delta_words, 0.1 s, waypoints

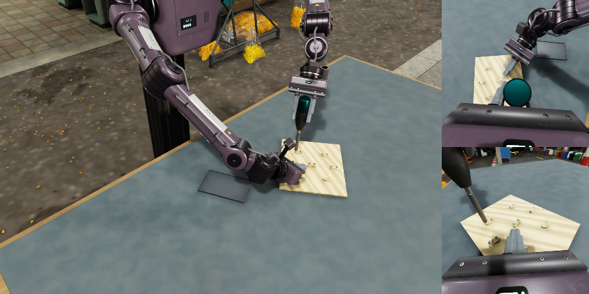R 252 750 807, 71 47 52, 60 -1 -80, 0. L 244 614 887, -20 82 -54, -94 0 35, 35. Base. Camera 772, 0 64 77, 100 1 0

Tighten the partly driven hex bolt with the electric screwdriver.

R left 2 down 7 away 2 tipleft 1 L down 4 close 35 B500500500
